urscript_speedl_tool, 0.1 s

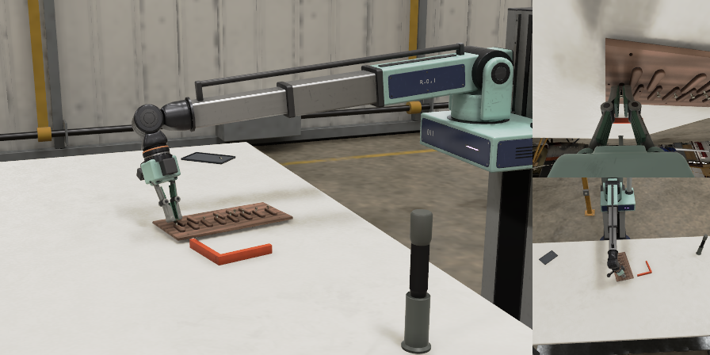R -221 560 1781, 26 92 -29, 76 -1 64, 6. Base. Camera 601, 0 26 97, 100 1 0

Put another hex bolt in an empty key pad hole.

speedl(in_tool([0.004, 0.003, 0.011, 0.00, 0.00, 0.00]), a=5)
rq_move(255)
set_base([0.000, 0.000, 0.00])
